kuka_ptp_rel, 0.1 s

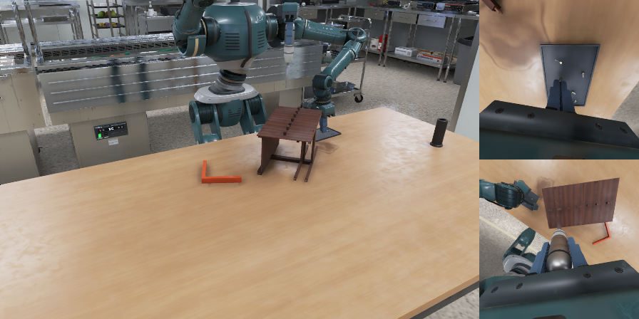R joints 121 9 -88 88 -60 97 31, 375 37 417, 1 1 -100, 78 -63 0, 34. L joints 76 56 -111 120 -118 74 -27, 346 256 32, 2 14 -99, -99 14 0, 2. Torso joints 401. Base. Camera 1476 -726 621, -79 41 -45, 46 89 0

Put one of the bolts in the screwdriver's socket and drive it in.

R: GRIP(0.0)
L: GRIP(0.0)
